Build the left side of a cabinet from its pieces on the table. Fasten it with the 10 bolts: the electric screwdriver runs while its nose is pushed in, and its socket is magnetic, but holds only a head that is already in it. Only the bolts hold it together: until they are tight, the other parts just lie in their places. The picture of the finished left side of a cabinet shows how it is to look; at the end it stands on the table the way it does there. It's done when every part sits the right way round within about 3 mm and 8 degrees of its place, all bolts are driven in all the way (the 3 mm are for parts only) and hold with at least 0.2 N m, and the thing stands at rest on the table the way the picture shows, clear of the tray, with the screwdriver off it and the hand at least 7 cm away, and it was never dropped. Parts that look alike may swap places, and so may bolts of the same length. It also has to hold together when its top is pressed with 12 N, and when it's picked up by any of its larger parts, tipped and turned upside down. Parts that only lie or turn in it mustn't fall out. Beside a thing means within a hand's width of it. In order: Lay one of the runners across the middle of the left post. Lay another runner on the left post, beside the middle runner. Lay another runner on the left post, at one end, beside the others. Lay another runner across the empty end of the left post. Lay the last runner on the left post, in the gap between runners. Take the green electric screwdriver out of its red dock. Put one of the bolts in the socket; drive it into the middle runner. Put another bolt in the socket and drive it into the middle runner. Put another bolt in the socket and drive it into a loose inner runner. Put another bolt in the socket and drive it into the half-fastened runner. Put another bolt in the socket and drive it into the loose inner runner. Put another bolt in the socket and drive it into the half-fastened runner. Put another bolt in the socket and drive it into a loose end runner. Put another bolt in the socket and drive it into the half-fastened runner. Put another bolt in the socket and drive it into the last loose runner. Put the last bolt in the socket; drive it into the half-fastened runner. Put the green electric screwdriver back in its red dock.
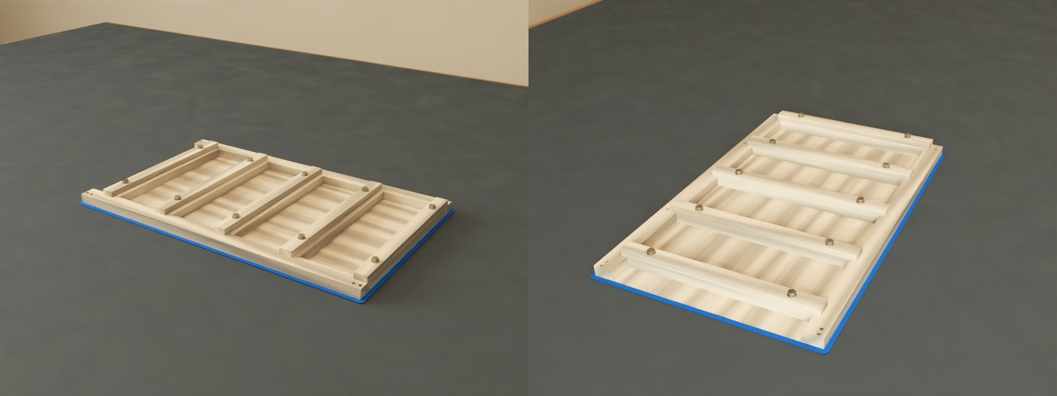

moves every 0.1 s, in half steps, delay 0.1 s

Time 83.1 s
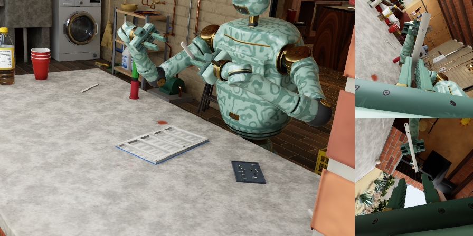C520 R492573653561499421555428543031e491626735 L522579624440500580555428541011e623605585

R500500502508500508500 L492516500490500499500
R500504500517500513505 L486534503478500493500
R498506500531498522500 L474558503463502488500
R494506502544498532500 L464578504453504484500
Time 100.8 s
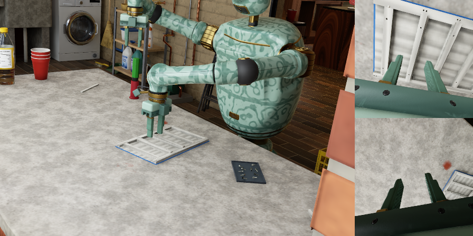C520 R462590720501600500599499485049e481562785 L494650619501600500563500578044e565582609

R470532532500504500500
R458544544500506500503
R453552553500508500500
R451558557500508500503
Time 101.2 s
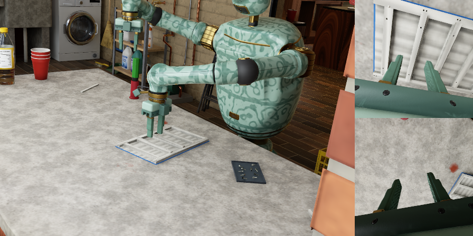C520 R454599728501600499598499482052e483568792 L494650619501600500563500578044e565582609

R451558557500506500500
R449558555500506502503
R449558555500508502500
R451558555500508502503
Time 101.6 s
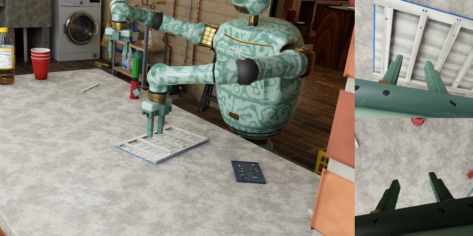C520 R442612740502600499597498476058e485574797 L494650619501600499563500578044e565582609

R449556557500508502500
R447554557500508500504
R447556557500508502500
R447558555500506502503
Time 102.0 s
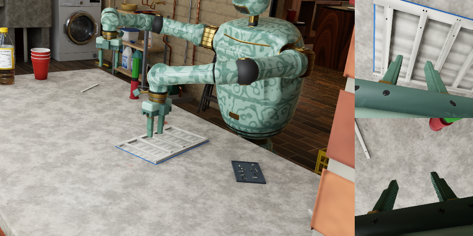C520 R431625752502600499596498471065e486577799 L494650619501600499563500578044e565582609

R447558555500506502500
R449558553500508502500
R456554546500506502500
R464546538500504502500
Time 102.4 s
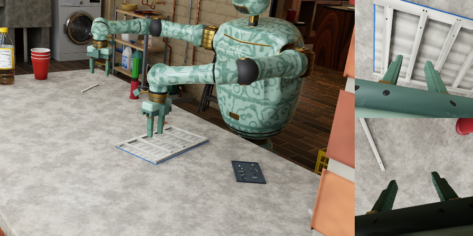C520 R419639765502600499594498465068e484581796 L494650619501600499563500578044e565582609

R475534525500504502500
R485522515500502502505
R494510504
R500502500500500502497
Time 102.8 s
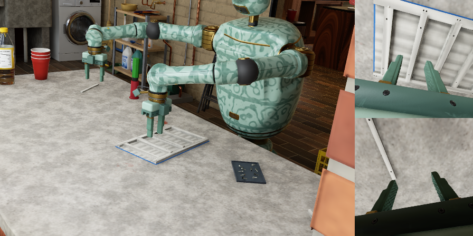C520 R414646770502600499593498464073e482583793 L494650619501600499563500578044e565582609

R500498500
hold
hold
hold
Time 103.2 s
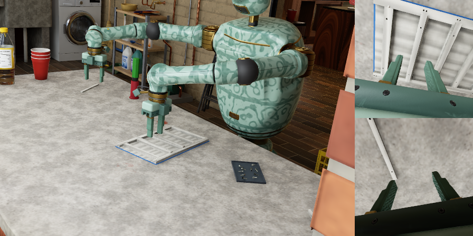C520 R414646770501600499593499464070e482583793 L494650619501600499563500578044e565582609

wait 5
B500497500
B500487500
B500475499
R498504506 B500468499
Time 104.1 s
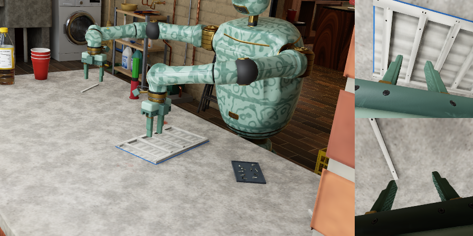C520 R412645772501600500593499464070e479583798 L492650622501600500562500578044e561582614

B499466499
L502498498 B499471499
B500483500
hold
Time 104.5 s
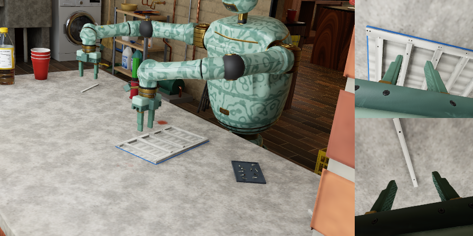C520 R404646785501600499593499463070e472583808 L483650634501600499563500578044e554582624

hold
hold
hold
hold
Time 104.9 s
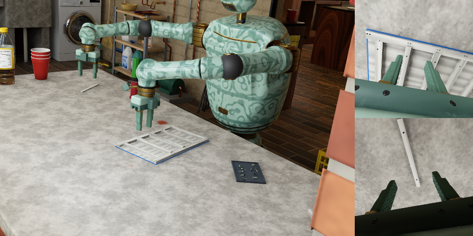C520 R404646784501600499593499463070e472583808 L483650634501600499563500578044e554582624

hold
hold
hold
hold
hold
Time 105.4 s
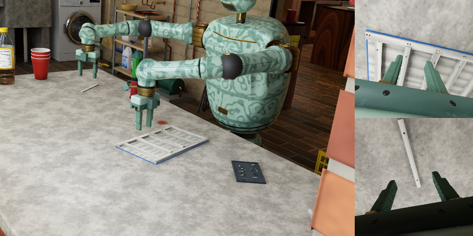C520 R404646784501600499593499463070e472583808 L483650634501600499563500578044e554582624

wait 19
R502502502500500500488
R504514506
R505528514500498500468
R507542522500496500500
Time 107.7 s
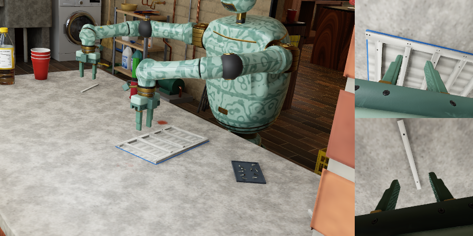C520 R404649786501600499593499464032e472584808 L483650634501600499563500578044e554582624

R509550524500496500491
R509544518
R505532512500498502500
R502524506
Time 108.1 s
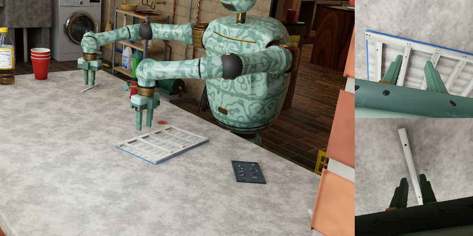C520 R405659790501600500594499466023e473587810 L483650634501600499563500578044e554582624

R502518502
R502508500
hold
hold
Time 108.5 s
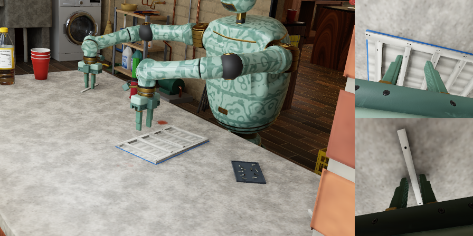C520 R406662790500600500594499466023e473588809 L483650634501600499563500578044e554582624

R500498500500500500477
hold
hold
R502500500
hold
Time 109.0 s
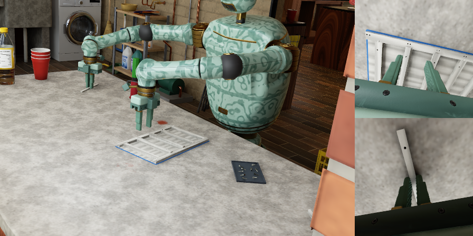C520 R406662790501600500594499466011e473588809 L483650634501600499563500578044e554582624

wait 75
R502492500
R502478502
R504464494500496500500
R508454468500490500500
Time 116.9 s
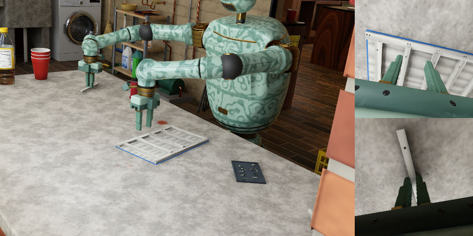C520 R406659790500600500594499467011e474587811 L483650634501600499563500578044e554582624

R513458441500482498500
R518474421500474498500
R519488409500472500500
R519494407500472500500
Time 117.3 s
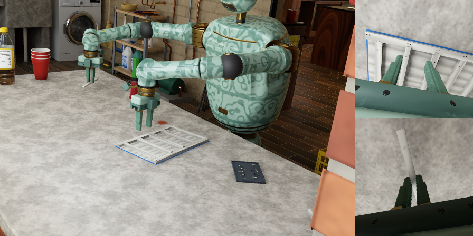C520 R409652775501600500598499482011e472585808 L483650634501600499563500578044e554582624

R521496407498470500500
R523498407498470500500
R523498409500470498500
R523496409500470498500
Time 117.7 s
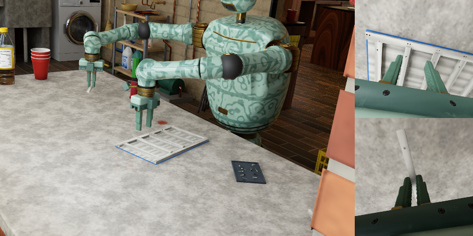C520 R414651754501600500600499505011e468585799 L483650634501600499563500578044e554582624

R521496409500472500500
R521500407498472500500
R521500407498470500500
R519498405500470500500
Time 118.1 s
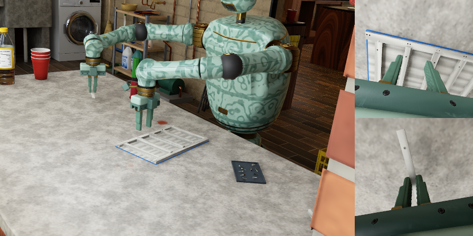C520 R419651734502600500596498527011e464586787 L483650634501600499563500578044e554582624

R517496405500470500500
R517496407498470500500
R519496409498470502500
R521498409500472502500
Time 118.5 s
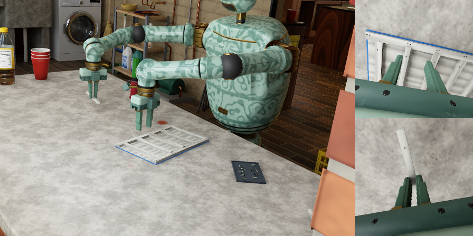C520 R423651712502600500587498549011e462586771 L483650634501600499563500578044e554582624

R521498409500472500500
R521496407498470500500
R519496411498472500500
R518498423500476502500
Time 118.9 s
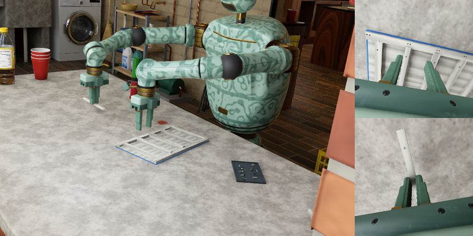C520 R428650692502600501574498567011e465586752 L483650634501600499563500578044e554582624

R515502437500480502500
R508504460498488500500
R505506480498494500500
hold
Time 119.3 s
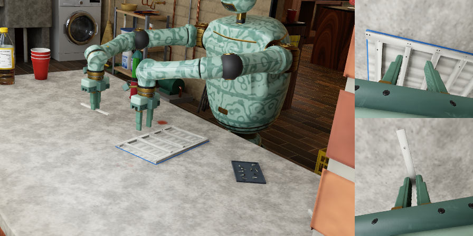C520 R431651680502600501565498576011e468587741 L483650634501600499563500578044e554582624

R500500500
hold
hold
hold
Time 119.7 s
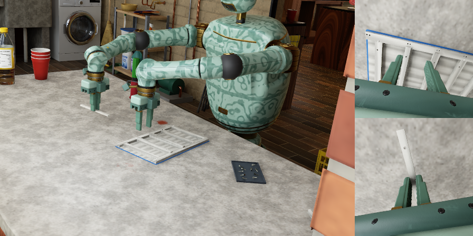C520 R431652679502600500564499576011e468587741 L483650634501600499563500578044e554582624

hold
B500504500
B500512500
B500522500
B500532500
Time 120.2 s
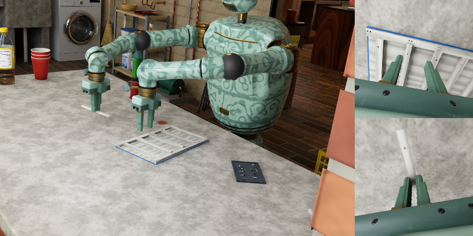C520 R434652675502600500564499576011e471587737 L486650630501600499563500578044e557582619

B500541500
B500549500
B500555500
B500561500
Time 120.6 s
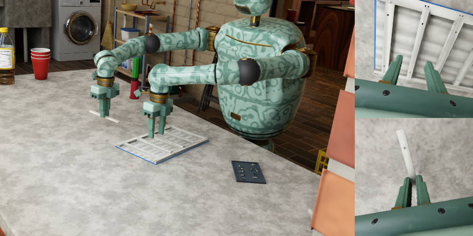C520 R447652658502600500564499576011e484587720 L499650613501600499563500578044e570582603

B500565500
B500566500
B500566500
B500564501
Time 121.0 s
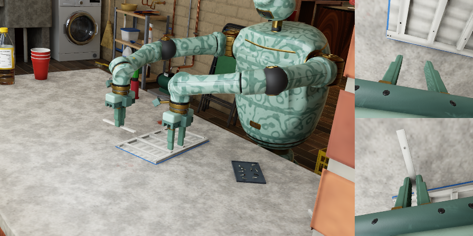C520 R464652635502600501564499576011e502587697 L517650589501600500563500578044e588582580

B500562501
B500557500
B500552500
B500544500
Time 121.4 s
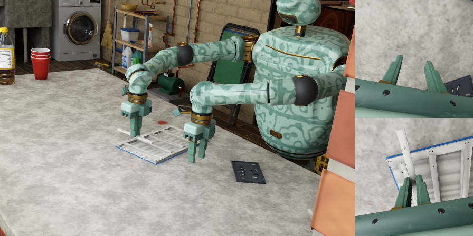C520 R480652614502600501564499577011e517587676 L532650569501600500563500578044e603582559

B500535500
B500525500
B500516500
hold
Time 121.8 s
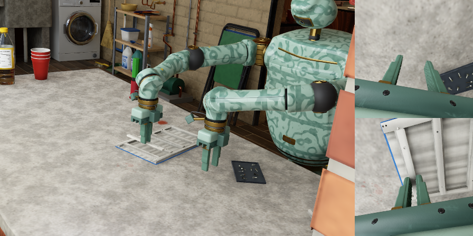C520 R487652605501600501564499577011e525587667 L540650559501600500563500578044e611582550

hold
hold
hold
hold
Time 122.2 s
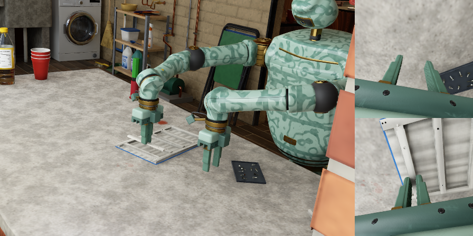C520 R487652605502600500564499577011e525587667 L540650559501600500563500578044e611582549

hold
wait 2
R502498500
hold
hold
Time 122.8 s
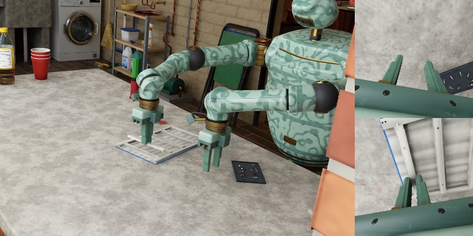C520 R487652605502600500564499577011e525587667 L540650559501600499563500578044e611582550

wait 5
R496502502
R490510505
R486518505
R484524503500498502500
R486522503
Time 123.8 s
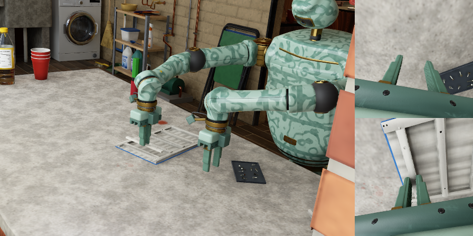C520 R485655606502600501564498577011e526589664 L540650559501600499563500578044e611582550

R490518503
R496514500
R500510500
R502506500
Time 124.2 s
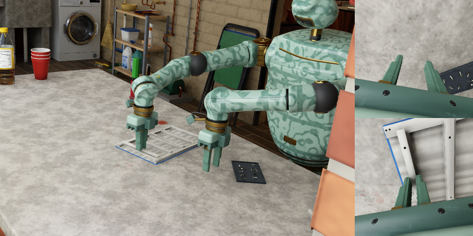C520 R483659606501600501564499577011e527591662 L540650559501600499563500578044e611582550

hold
hold
hold
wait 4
R500502500500500500515
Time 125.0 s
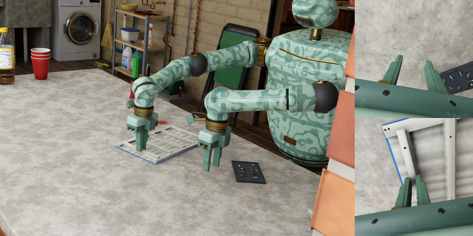C520 R483659606501600500564499577011e527592662 L540650560501600499563500578044e611582550

R500502500500500500510
hold
hold
R502498502500500500506
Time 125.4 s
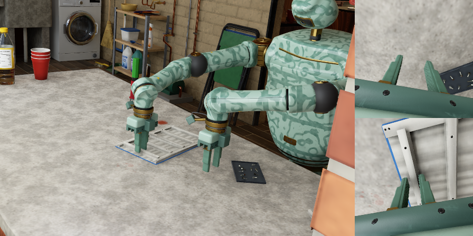C520 R483660606501600501564499577021e527592662 L540650559501600499563500578044e611582550

R502492502
R502480502500500500513
R502466502
R502456502500500500505
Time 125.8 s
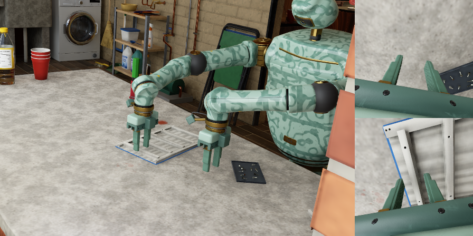C520 R483656606501600501564499577040e526589664 L540650559501600499563500578044e611582550

R500460500
R500470500
R500484500
hold
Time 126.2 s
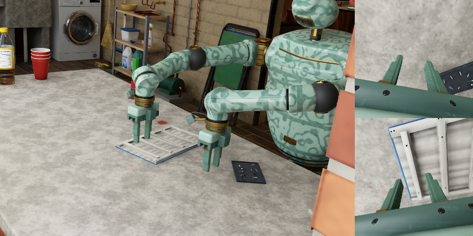C520 R483649606501600501564499577045e526586664 L540650559501600500563500578044e611582550

R502498500
hold
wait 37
L506498498500500500505
L515498489500504496500
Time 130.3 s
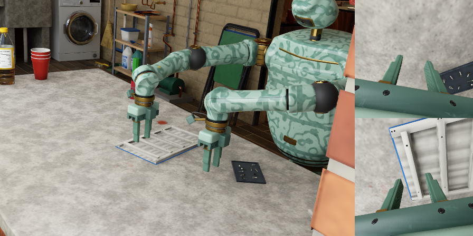C520 R483649606501600501564499577045e526586664 L540650559501600500563500578044e611582549

L531496478500508492500
L552492467501510488500
L568490458503512484504
L576492452503514482500
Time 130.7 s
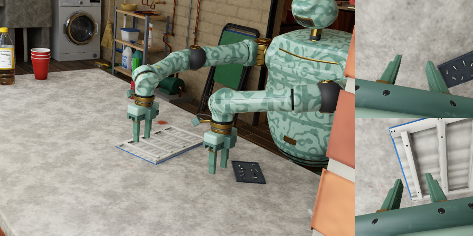C520 R483649606501600501564499577045e526586664 L548649554508600500567495574053e617579543

L577492448503516480503
L577490448505518480500
L577488446505516480504
L577488444505516480500
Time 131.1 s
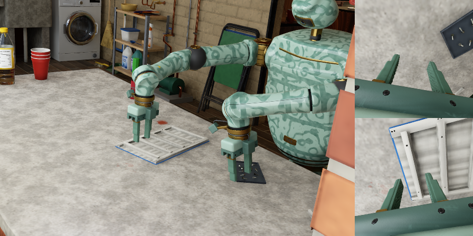C520 R483649606501600501564499577045e526586664 L565648542522598501575483564060e625575536

L577486444505516480504
L579486446505516480500
L579488446507516480503
L577488448507514480500
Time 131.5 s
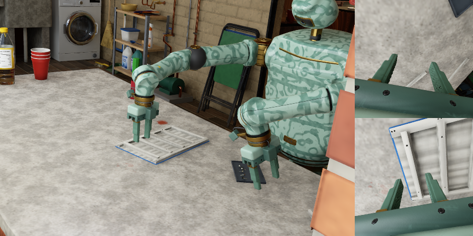C520 R483649606501600501564499577045e526586664 L582645530536593501578469554067e634571532

L572490452507514482500
L562490459507512484500
L550492465505510488503
L537494474503506490500
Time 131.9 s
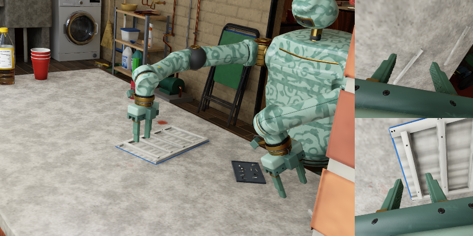C520 R483649606501600501564499577045e526586664 L597643520547588502579457544070e640568529

L523496485502504494500
L510498493
L504498498500500498500
hold
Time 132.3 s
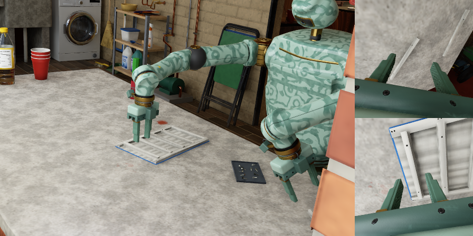C520 R483649606501600501564499577045e526586664 L601643517550586502578453541070e640568529

hold
hold
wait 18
L504504500500504506492
L510510495503508514500
